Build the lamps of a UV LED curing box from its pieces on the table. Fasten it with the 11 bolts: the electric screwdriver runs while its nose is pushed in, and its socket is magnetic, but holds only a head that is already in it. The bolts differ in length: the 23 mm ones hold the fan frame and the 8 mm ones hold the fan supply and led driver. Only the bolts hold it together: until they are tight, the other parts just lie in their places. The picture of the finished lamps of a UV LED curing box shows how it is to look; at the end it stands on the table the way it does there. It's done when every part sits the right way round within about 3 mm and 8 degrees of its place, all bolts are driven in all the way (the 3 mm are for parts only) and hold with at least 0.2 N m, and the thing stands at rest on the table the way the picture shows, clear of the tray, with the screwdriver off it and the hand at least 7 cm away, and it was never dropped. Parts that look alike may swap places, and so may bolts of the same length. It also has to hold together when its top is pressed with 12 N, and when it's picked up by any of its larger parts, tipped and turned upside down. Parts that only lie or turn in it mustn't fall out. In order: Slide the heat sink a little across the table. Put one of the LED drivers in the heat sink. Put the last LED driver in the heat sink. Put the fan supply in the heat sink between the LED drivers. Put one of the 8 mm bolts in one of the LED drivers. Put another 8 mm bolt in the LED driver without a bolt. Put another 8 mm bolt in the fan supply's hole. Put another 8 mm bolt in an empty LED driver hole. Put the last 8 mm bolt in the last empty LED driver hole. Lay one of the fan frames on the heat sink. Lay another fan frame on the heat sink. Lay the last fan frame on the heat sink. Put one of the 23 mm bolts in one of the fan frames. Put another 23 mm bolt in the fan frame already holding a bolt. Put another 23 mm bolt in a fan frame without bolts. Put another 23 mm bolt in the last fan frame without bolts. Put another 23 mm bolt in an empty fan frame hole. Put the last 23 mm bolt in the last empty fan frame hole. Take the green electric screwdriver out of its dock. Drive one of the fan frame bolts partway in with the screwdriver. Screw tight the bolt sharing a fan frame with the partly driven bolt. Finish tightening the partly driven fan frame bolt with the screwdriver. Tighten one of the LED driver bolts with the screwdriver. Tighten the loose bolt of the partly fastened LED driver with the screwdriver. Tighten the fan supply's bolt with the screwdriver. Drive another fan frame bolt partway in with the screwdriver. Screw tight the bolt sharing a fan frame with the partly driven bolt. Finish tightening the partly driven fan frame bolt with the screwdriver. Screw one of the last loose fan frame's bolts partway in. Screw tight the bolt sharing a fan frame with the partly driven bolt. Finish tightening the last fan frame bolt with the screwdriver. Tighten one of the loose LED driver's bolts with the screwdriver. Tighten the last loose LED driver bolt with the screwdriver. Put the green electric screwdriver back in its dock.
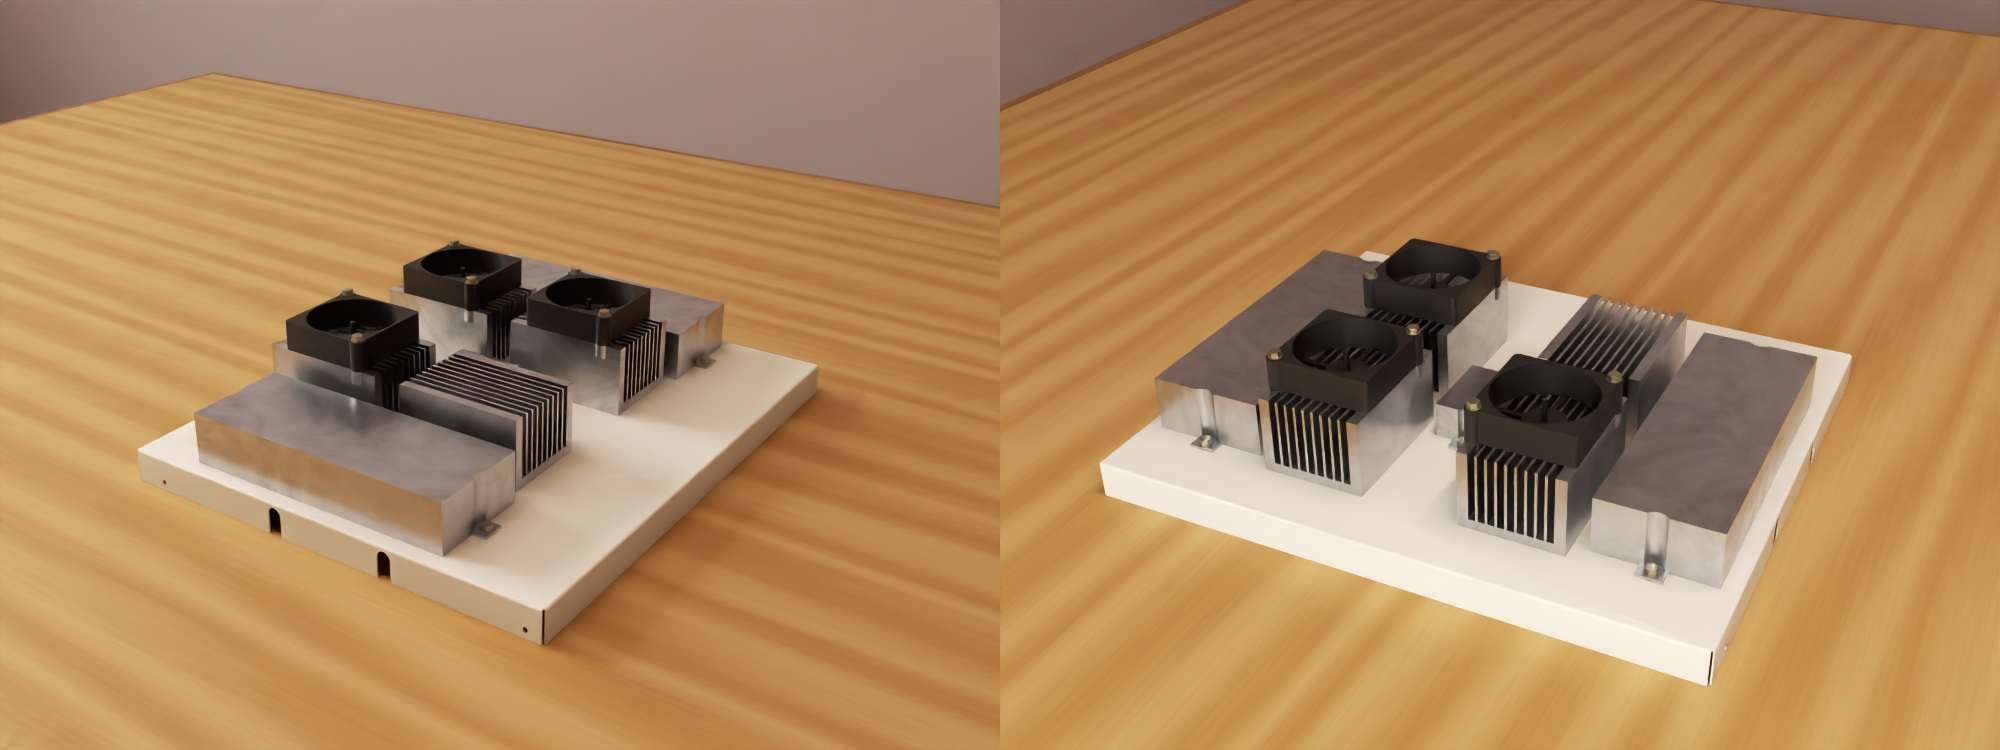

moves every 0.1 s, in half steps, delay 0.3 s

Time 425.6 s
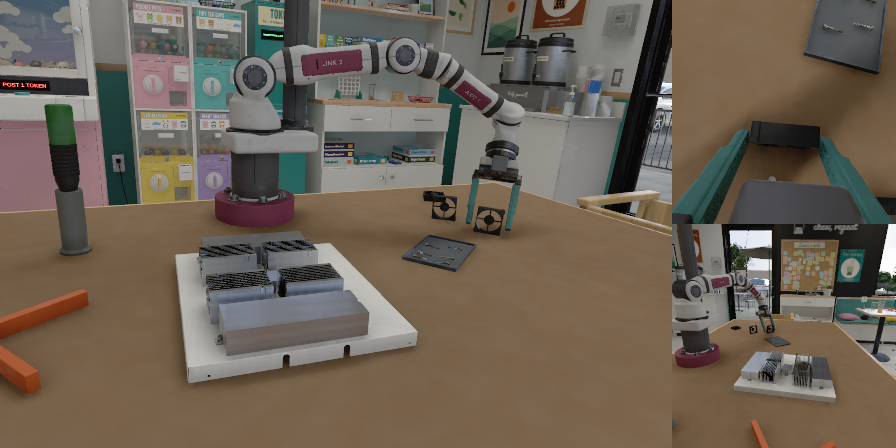C517 R585571486481587454406497534069

R502464508508500500500
R499468502516502498500
R499474498527502494500
R497482490540504493500
R496486487550504492500
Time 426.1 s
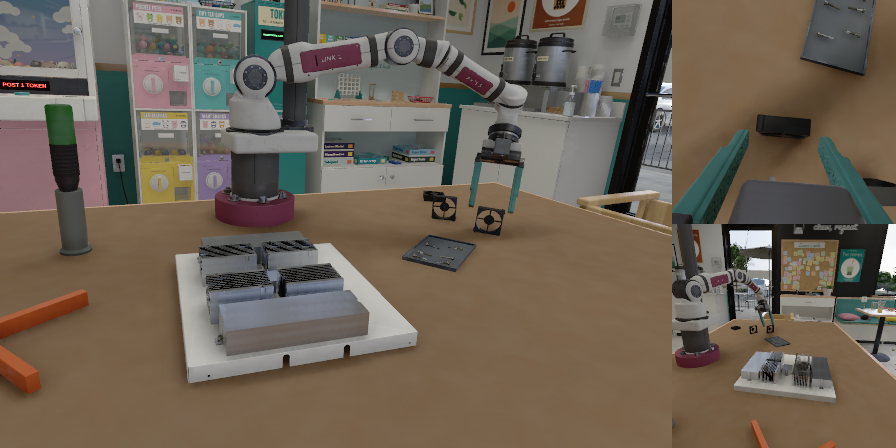C517 R586562488481588456406497534069

R495490483555504488500
R494492481556504486500
R494494479556504486500
R493496477554504485500
R493498477553504483500
